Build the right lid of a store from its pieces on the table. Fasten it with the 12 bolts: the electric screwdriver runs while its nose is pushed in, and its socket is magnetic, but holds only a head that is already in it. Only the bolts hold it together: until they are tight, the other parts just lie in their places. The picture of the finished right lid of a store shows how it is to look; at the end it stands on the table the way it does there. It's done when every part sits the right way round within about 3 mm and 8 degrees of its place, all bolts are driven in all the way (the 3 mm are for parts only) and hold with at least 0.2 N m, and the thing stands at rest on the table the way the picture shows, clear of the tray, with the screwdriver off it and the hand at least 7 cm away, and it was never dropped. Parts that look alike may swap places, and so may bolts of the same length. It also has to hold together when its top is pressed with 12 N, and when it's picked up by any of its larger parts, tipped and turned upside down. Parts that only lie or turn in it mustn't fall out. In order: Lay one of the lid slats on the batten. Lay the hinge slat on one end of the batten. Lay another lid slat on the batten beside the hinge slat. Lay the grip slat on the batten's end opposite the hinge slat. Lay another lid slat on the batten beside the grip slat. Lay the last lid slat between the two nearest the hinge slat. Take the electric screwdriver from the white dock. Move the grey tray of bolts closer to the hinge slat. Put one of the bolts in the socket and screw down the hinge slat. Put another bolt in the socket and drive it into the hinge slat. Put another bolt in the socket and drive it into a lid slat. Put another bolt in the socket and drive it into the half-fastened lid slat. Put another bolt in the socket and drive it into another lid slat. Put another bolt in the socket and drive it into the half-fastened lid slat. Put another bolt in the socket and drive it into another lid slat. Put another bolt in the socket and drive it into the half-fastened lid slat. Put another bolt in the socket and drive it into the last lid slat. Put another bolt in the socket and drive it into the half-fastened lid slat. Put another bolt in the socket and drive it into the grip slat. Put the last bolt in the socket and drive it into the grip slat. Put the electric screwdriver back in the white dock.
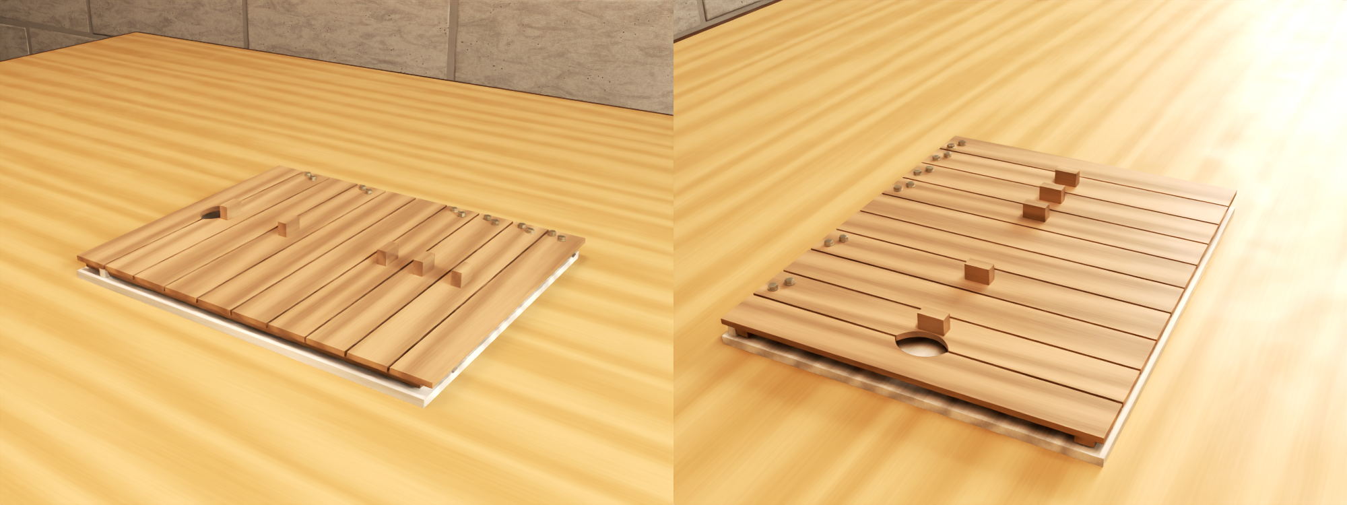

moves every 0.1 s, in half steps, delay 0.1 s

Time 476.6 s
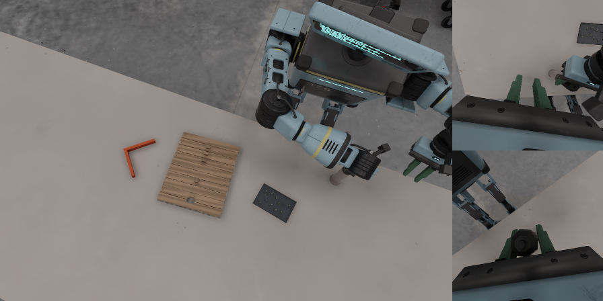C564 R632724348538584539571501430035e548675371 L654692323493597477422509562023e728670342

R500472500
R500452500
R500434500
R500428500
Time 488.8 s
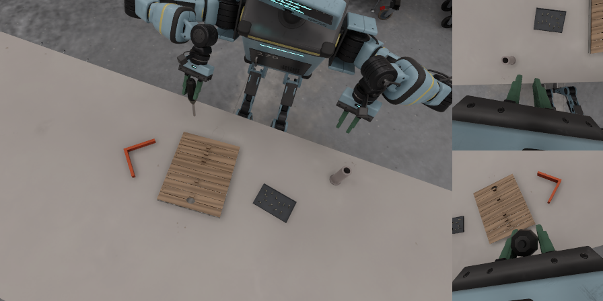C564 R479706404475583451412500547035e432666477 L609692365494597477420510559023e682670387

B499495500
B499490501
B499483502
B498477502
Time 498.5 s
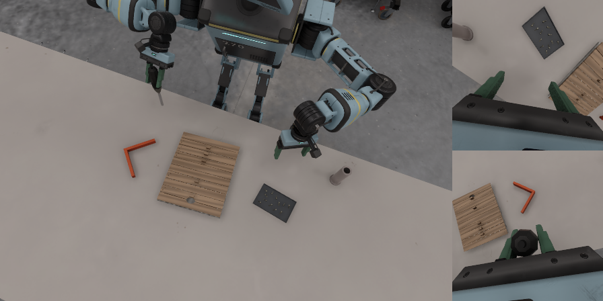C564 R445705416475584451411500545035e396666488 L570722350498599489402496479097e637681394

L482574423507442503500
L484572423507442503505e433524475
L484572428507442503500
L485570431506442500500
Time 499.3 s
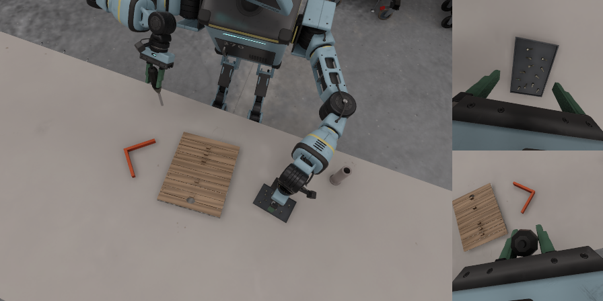C564 R445706416475584451411500545035e396666488 L564752321500600501446501416109e608694385

L501518498
hold
hold
hold
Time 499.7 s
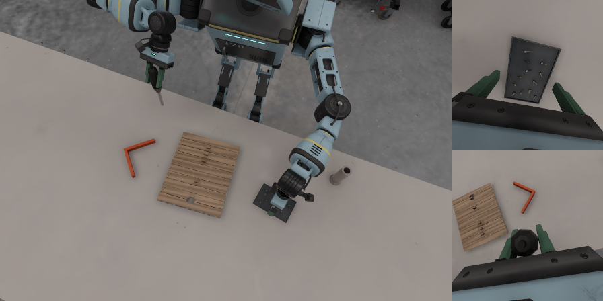C564 R445706416476584451411500545035e396666488 L564756320500600500448500414109e605696385

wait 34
L500502500
L500506500
L498514499
L498522499
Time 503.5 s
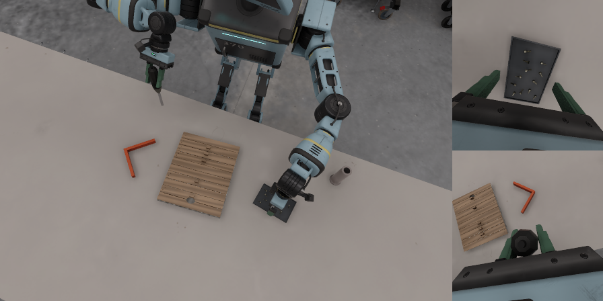C564 R445706416476584451411500545035e396666488 L564757320500600500448500414109e605696385

L498528499
L500524500
L500514500
L500506500
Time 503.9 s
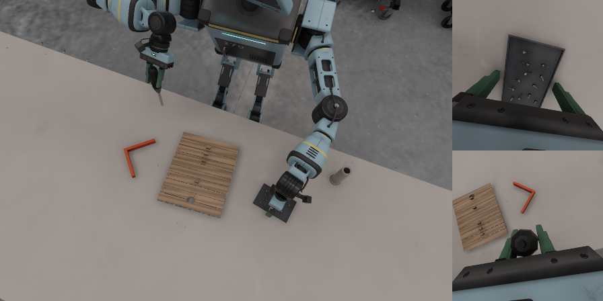C564 R445706416476584451411500545035e396666488 L564762320500600501448500414109e604699385

L500502500
hold
L500498500500500500460
L500498500500500500460
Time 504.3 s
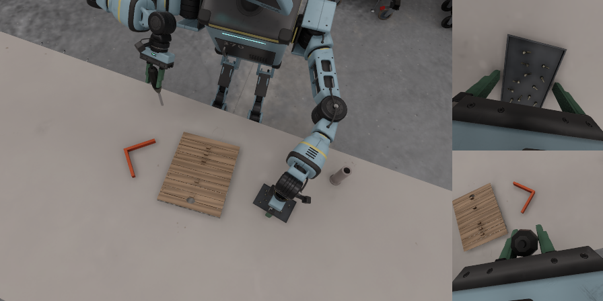C564 R445706416476584451411500545035e396666488 L564763320500600500448500414109e604699385

L500500500500500500460
L500500500500500500490
L500498500500500500490
L500492500500500500490
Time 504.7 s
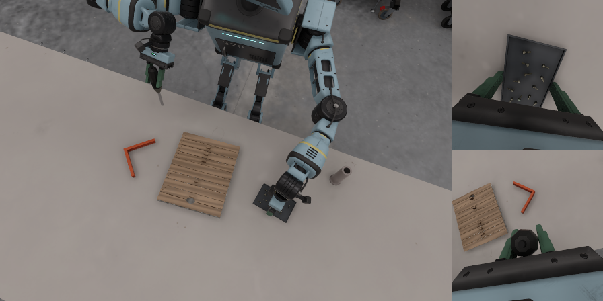C564 R445706416476584451411500545035e396666488 L564763320500600500448500414096e604699385

L500480500
L500462500e507476498
L500444500
L499452502
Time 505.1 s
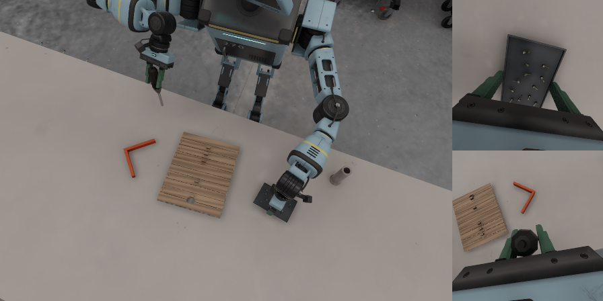C564 R445705415475584451411500545035e396666488 L564758320500600500448500414096e604697385

L499470502
L500486500
hold
hold
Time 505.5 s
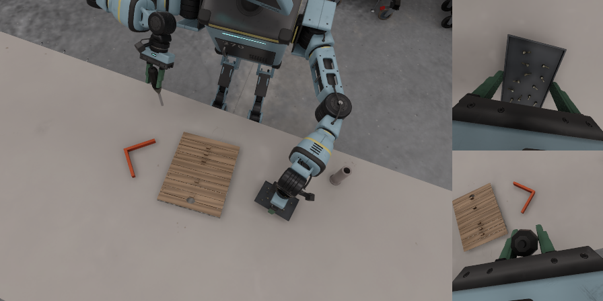C564 R445706416476584451411500545035e396666488 L564754320500600500448500414096e605694385

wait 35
L499492502
L497492507
L497492514
L497494526
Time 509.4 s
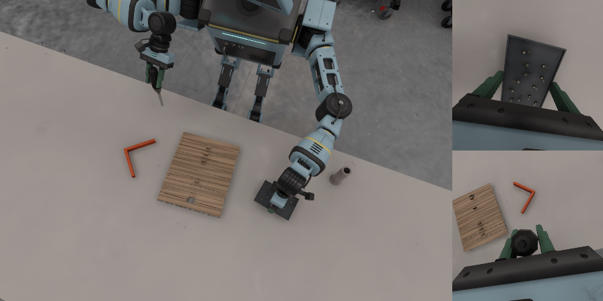C564 R445706416476584451411500545035e396666488 L563754321500600500448500414096e606694385

L494494538
L491494554
L489492564
L487492570e543498510
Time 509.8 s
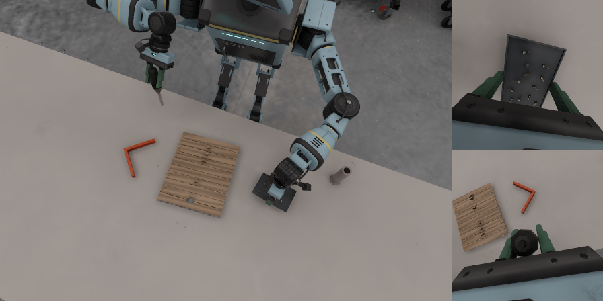C564 R445706416476584451411500545035e396666488 L562754330500600500448500414096e613695386

L484492571
L484492571
L484494571
L484494571e525498507
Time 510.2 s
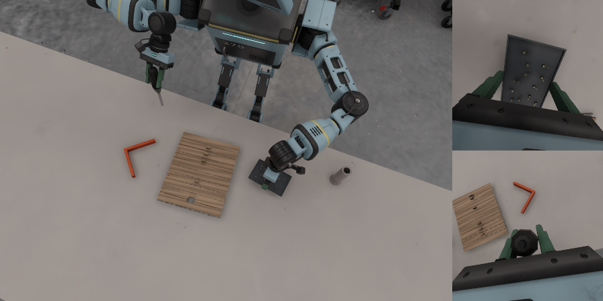C564 R445706416476584451411500545035e396666488 L558753345500600500448500414096e621696388

L487496570
L488500560
L490506543
L495516526
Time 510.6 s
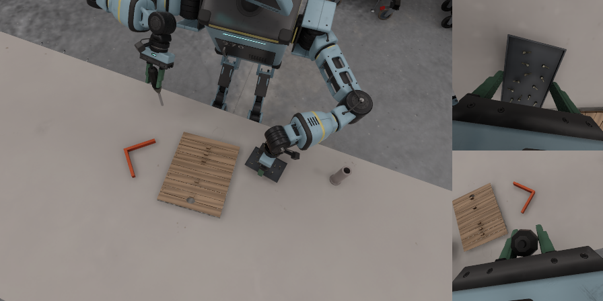C564 R445706416476584451411500545035e396666488 L556754359501600500448500414096e626696390

L498524512
L499520504
L499512502
L499504502
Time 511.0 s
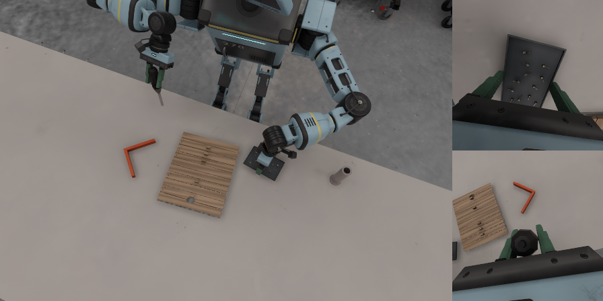C564 R445706416475584451411500545035e396666488 L555760361500600500448501414096e626699390

hold
hold
L500494500
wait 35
L499496502
L499500502
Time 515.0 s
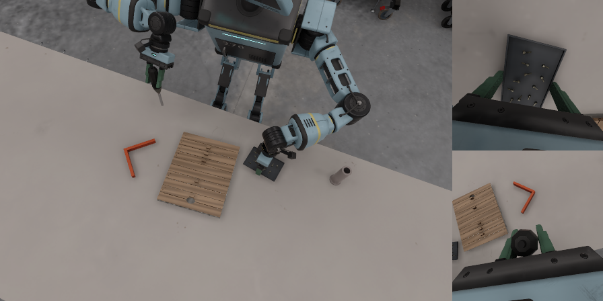C564 R445706416475584451411500545035e396666488 L555761361500600500448500414096e626700390

L499504502
L502504501499500502500
L501502503
L501500503
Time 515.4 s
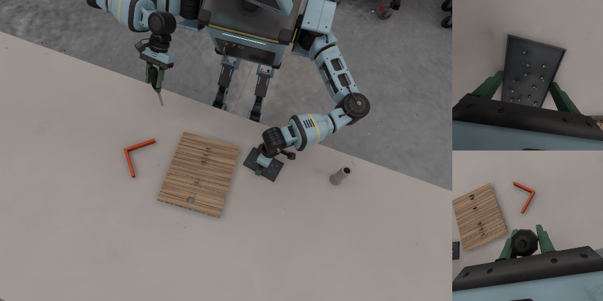C564 R445706416476584451411500545035e396666488 L555763361500600500448500414096e626701391

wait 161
L501506503500500500514
hold
hold
hold
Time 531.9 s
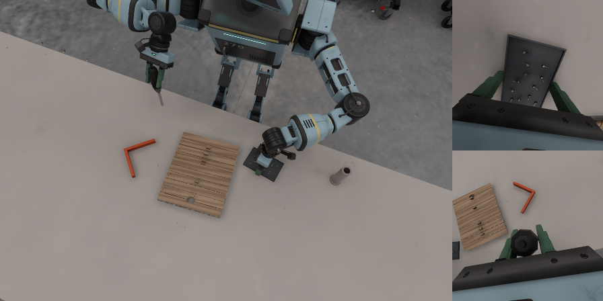C564 R445705416476583451411500545035e396666488 L555763361500600500448500414096e626701391

hold
hold
hold
L500504500
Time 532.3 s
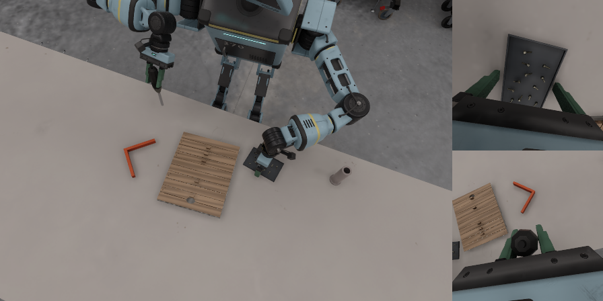C564 R445706416476584451411500545035e396666488 L555763361500600500448500414109e626701391

L500502500
L500494500
L500482500500500500487e503486499
L498464499500492504500
L494454498499480508463
L489464494498462516500
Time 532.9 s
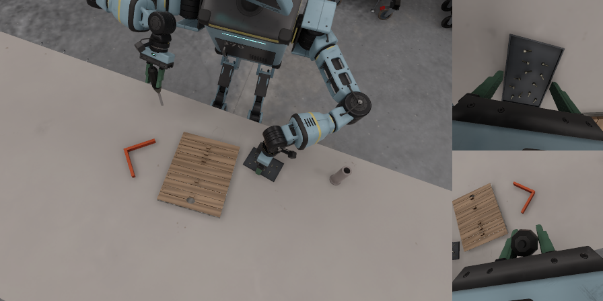C564 R445705416476584451411500545035e396666488 L555759361499600500450500413096e627699391

L486482493498448523460
L486492493499440525470
L486492491501440526465e527506514
L485494490505440527500
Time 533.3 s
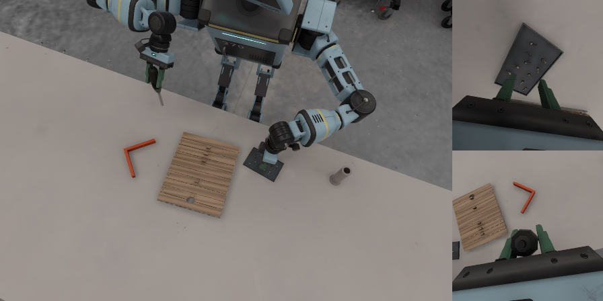C564 R445706416476584451411500545035e396666488 L552754360485599496484493402039e631699393

L484496492507442528485
L487506495505450526500
L491516495503462520500
L494522498502478511500
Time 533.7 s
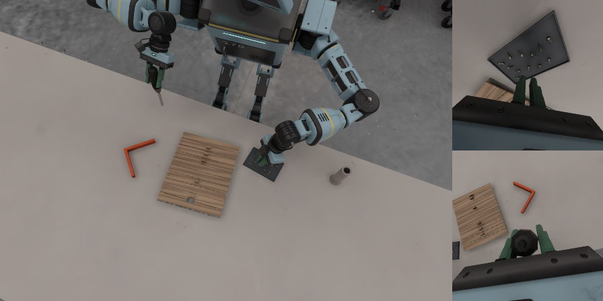C564 R445706416476584451411500545035e396666488 L549754358469594489527497404009e636702396

L498524499
L500516500
L500508500
hold
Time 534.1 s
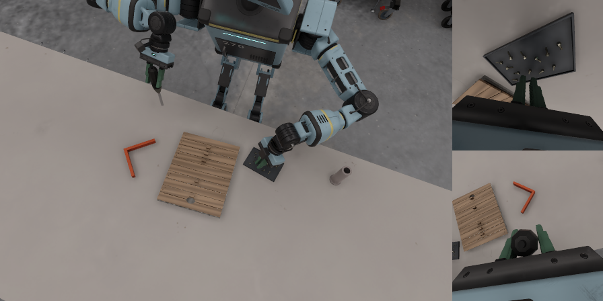C564 R445706416476584451411500545035e396666488 L548758358465593487536500407009e637705397

hold
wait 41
L500502500
L500506500
L500512500
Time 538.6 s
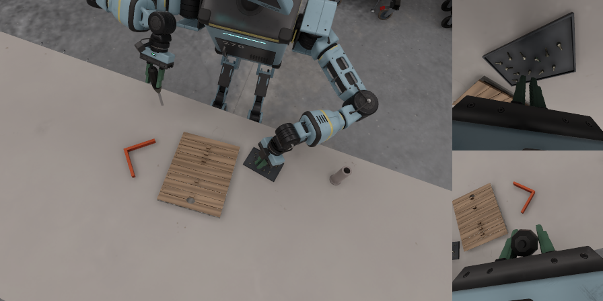C564 R445706416476584451411500545035e396666488 L548758358466593486536500407009e637705397

L498516499
L498514499
L500510500
hold
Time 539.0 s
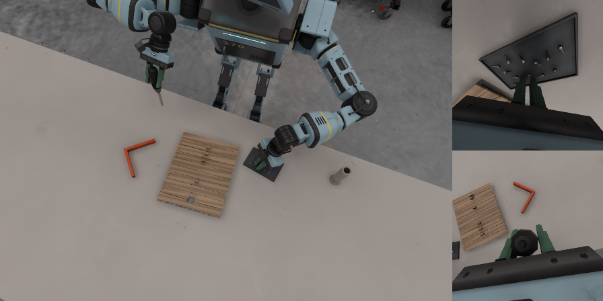C564 R445706416476584451411500545035e396666488 L548761357466593487536500407009e637706397

hold
L500502500502500501491
hold
L499502502500500500500
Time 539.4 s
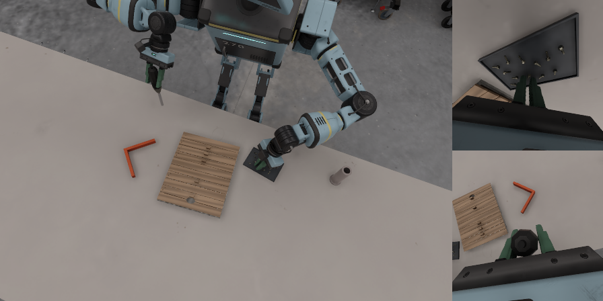C564 R445706416476584451411500545035e396666488 L548761357465593487536500407002e637706397

hold
hold
L500494500
L500484500e501486496
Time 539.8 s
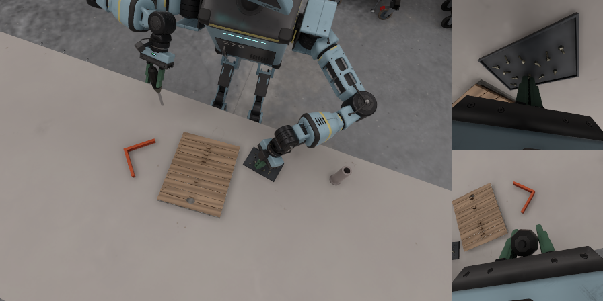C564 R445706416476584451411500545035e396666488 L548761357465593487536500407001e637706397

L500474500
L500474500
L502484501
hold
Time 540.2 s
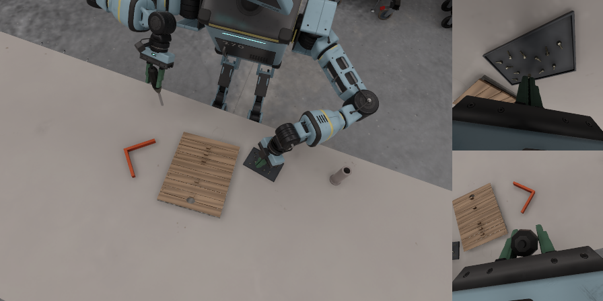C564 R445706416476584451411500545035e396666488 L548757358465593487536500407001e637704397

L500498500
hold
hold
hold
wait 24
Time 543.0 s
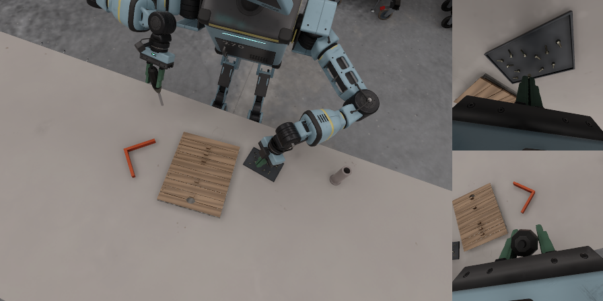C564 R445706416476584451411500545035e396666488 L548756358465593487536500407001e637703397

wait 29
R503498497 L500494500
R507498488 L498484499498502499500
R512496473 L485482501491512497500
R521494456 L461490507477528493500
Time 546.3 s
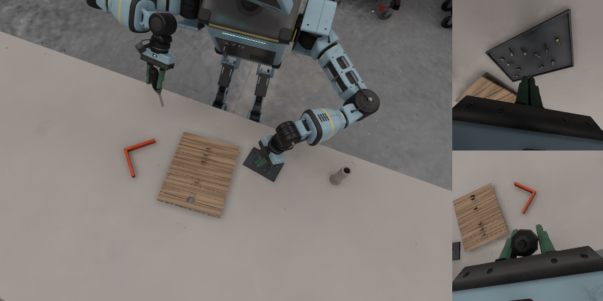C564 R446705414475584451411500545035e396665487 L547754357466593486535499406001e637703397

R527494438 L441498510466540489500
R536494422 L432500511460548487500
R540492415 L430500510459550485500
R541492413e545478421 L431500508459548483500e441492476
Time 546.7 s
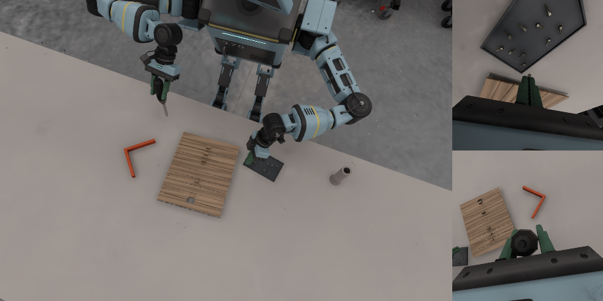C564 R452705399475584451411500545035e402662473 L535754359467591473503473404001e629703393

R541490413 L430498510460548481500
R541490413 L430496510459548478500
R544490412 L429498512460546475500
R542490411 L429500512461544473500
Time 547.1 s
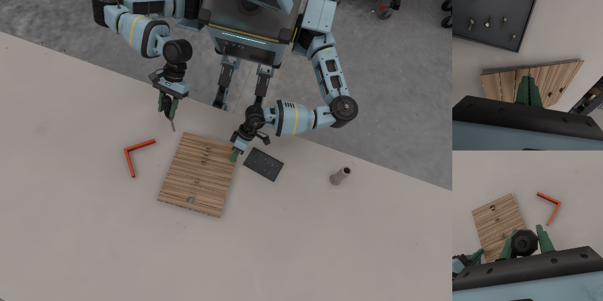C564 R461703381475584451411500545035e412658456 L519753361469585458464449422001e616702388

R538494422 L431500513461542473500
R529500438 L431498513462542471500
R520508458 L431496513461542466500e410472496
R509514482 L431498513462540465500
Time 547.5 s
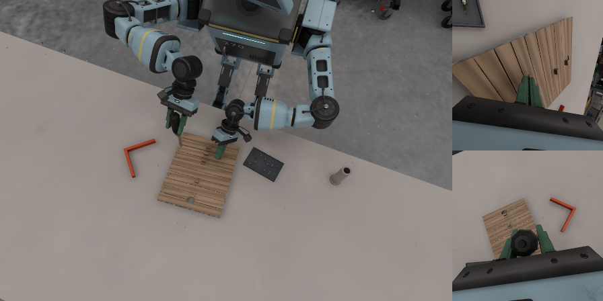C564 R469703365475584451411500545035e424658444 L504753363471578444432443455001e598699385

R501514498e501500498 L431498513463538463500
L431496513463538461500
L431496513463536461500
L431498513464534459500
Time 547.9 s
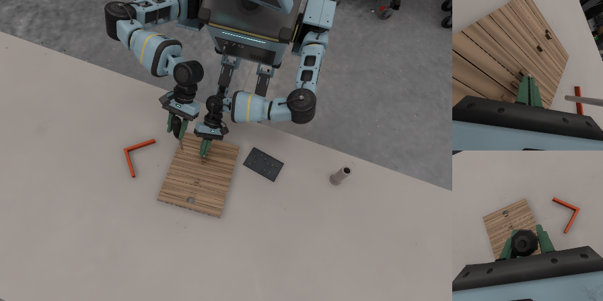C564 R469706364475583451411500545035e425659442 L489753366475569432409459493001e578693387

R500498500 L433496513465532457500
L438496513467528458500
L449496511474522467500
L467492507484514479500
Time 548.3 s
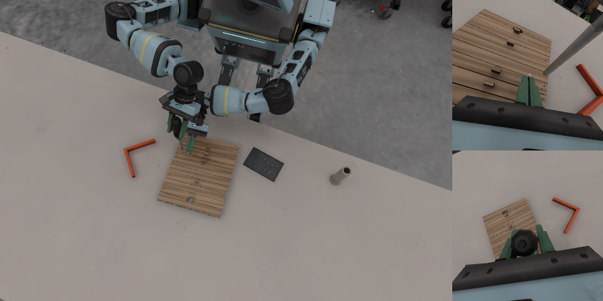C564 R469706364475584451411500545035e425659442 L475752368478558421403492521001e558689394

L484492503492508488500
L495494502
hold
hold
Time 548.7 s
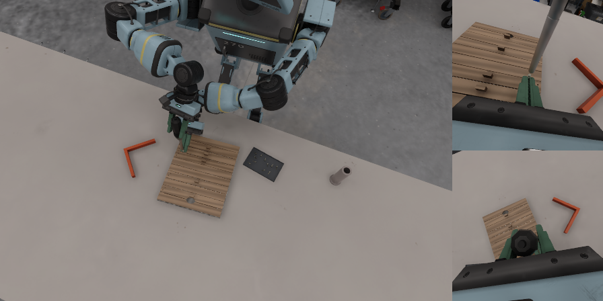C564 R469706364475584451411500545035e425659442 L472751369479555419403501526001e552688397

hold
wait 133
L500498500
L498494499
L498490499
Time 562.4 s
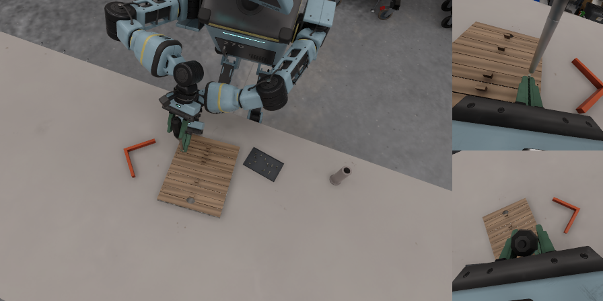C564 R469706364475584451411500545035e425659442 L472750369479555419403500526001e552688397

L500488500
L500490500
L500494500
L500496500
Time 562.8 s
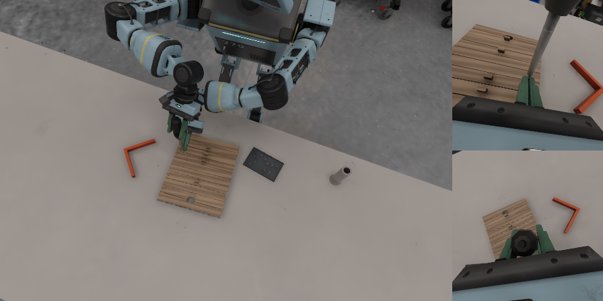C564 R469706364475584451411500545035e425659442 L472748369479555419403500526001e552687397

hold
L500496500
hold
hold
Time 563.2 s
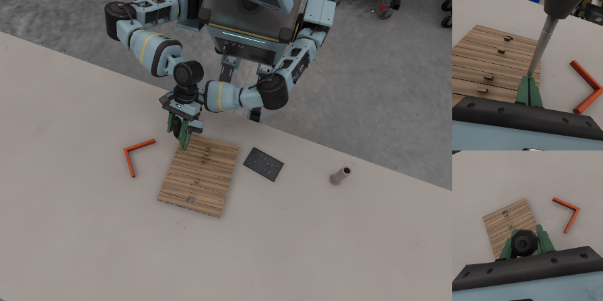C564 R469706364475584451411500545035e425659442 L472748369479555419403500526001e552687397

L503498499
hold
L501498498
L498498499
hold
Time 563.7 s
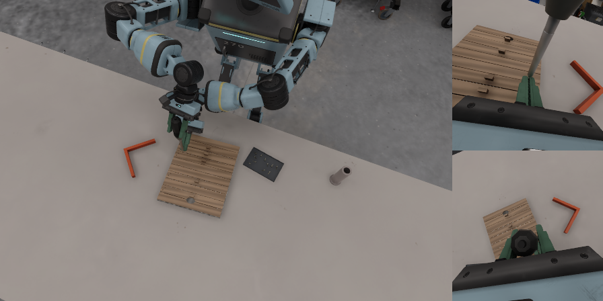C564 R469705364476583451411500545035e425659442 L472748368479555419403500526001e552686397

L497498501
hold
L499496502
hold
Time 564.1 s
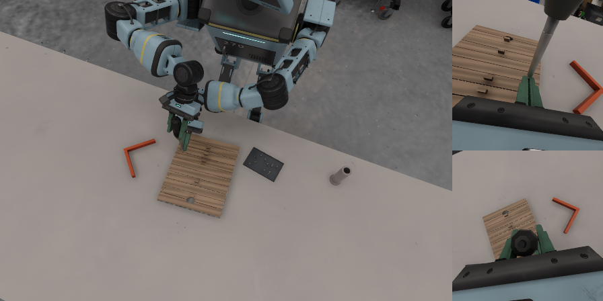C564 R469706364475583451411500545035e425659442 L471748368479555419403500526001e552687397

L502496501
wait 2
L500498500
L500500500
hold
